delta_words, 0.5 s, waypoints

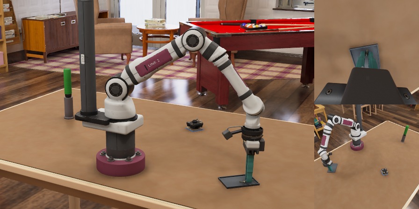R 307 685 1476, 0 100 0, -2 0 -100, 9. Camera 701, 0 28 96, 100 -1 0

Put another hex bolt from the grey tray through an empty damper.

R right 1 up 16 away 1 close 9
